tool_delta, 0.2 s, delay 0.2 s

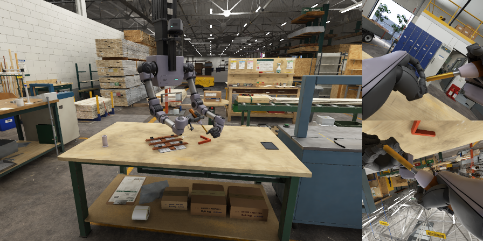R 173 346 1492, 85 -49 20, 6 48 88, 0, tips 35 63 103, 21 37 68, 5 36 68, -11 32 64, -25 29 62. L 199 485 1435, -83 18 -53, -46 32 83, 0, tips 16 -41 108, 21 -52 109, 5 -44 68, -12 -41 61, -27 -38 55. Base. Camera 1384, 0 26 97, 100 0 0

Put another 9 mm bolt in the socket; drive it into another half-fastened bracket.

R500500500500500500500t499502499i498510489m503510489r502512488l500511484 L502503501504503481500t502497499i500504497m500500500r500500500l500500500
